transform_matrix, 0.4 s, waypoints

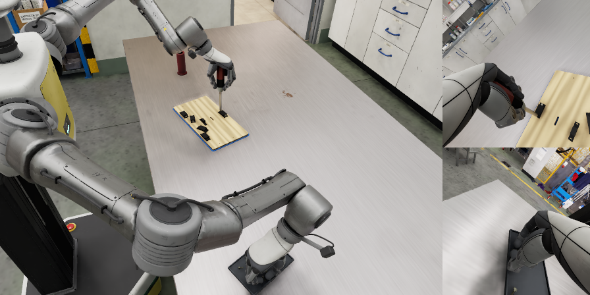R 542 -518 7, 1 -3 -100, -100 -7 -1, 0, tips 18 39 122, 19 62 124, 7 47 80, -11 43 71. L 650 176 135, -3 1 -100, -97 26 3, 19, tips 15 -30 133, 27 -63 135, 8 -67 134, -11 -46 60. Base. Camera 327 -848 794, 22 70 -67, 95 -30 0
right matrix: 0.069 -0.998 0.008 0.542 -0.997 -0.069 -0.033 -0.518 0.034 -0.006 -0.999 0.007; gripper: 0.000; thumb: 0.018 0.039 0.122; index: 0.019 0.062 0.124; middle: 0.007 0.047 0.080; ring: -0.011 0.043 0.071
left matrix: -0.259 -0.965 -0.030 0.650 -0.966 0.259 0.009 0.176 -0.001 0.032 -0.999 0.135; gripper: 0.019; thumb: 0.015 -0.030 0.133; index: 0.027 -0.063 0.135; middle: 0.008 -0.067 0.134; ring: -0.011 -0.046 0.060
base: 0.000 0.000 0.000

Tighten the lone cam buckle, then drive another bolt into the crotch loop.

right matrix: 0.069 -0.998 0.008 0.542 -0.997 -0.069 -0.032 -0.518 0.033 -0.006 -0.999 0.006; index: 0.018 0.062 0.123; ring: -0.011 0.043 0.072
left matrix: -0.258 -0.966 -0.029 0.650 -0.966 0.258 0.006 0.177 0.001 0.029 -1.000 0.135; gripper: 0.004; thumb: 0.010 -0.058 0.123; index: 0.024 -0.054 0.132; middle: 0.006 -0.055 0.128; ring: -0.011 -0.045 0.061
